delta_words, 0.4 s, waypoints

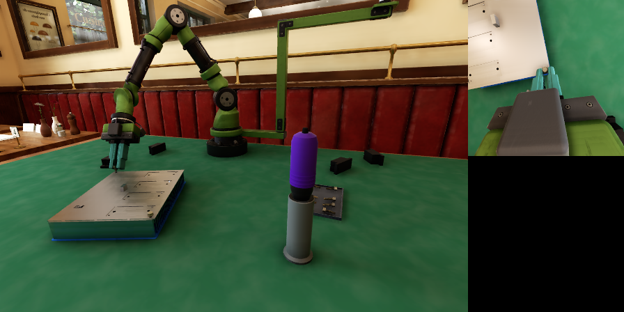R -352 224 636, -4 84 -54, -100 0 6, 11. Camera 283, -1 31 95, 100 4 0

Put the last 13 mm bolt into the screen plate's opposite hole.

R up 1 near 2 tipaway 0 close 11
